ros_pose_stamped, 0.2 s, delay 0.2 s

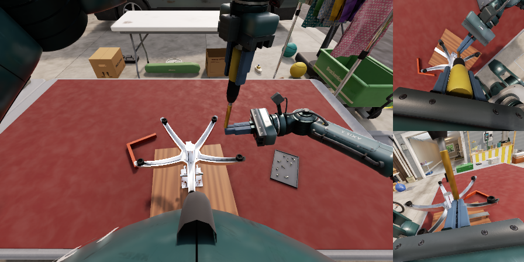R 460 -96 226, 0 99 -16, 100 0 0, 1. L 461 -85 406, -1 2 -100, -90 -43 0, 34. Base. Head 0 47. Camera 109 0 598, 68 0 -73, 0 -100 0
right_pose: {position: {x: 0.4599, y: -0.0962, z: 0.2264}, orientation: {x: -0.540, y: -0.537, z: -0.459, w: 0.458}}
right_gripper: {position: 0.0012}
left_pose: {position: {x: 0.4605, y: -0.0853, z: 0.4061}, orientation: {x: -0.847, y: 0.532, z: 0.013, w: 0.007}}
left_gripper: {position: 0.0345}
base: {forward: 0.0000, left: 0.0000, turn_left: 0.000}
head: {pan: 0.001, tilt: 0.821}

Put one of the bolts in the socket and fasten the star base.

right_pose: {position: {x: 0.4602, y: -0.0963, z: 0.2244}, orientation: {x: -0.540, y: -0.537, z: -0.459, w: 0.458}}
right_gripper: {position: 0.0162}
left_pose: {position: {x: 0.4602, y: -0.0853, z: 0.4072}, orientation: {x: -0.847, y: 0.532, z: 0.013, w: 0.006}}
left_gripper: {position: 0.0000}
base: {forward: 0.0000, left: 0.0001, turn_left: 0.000}
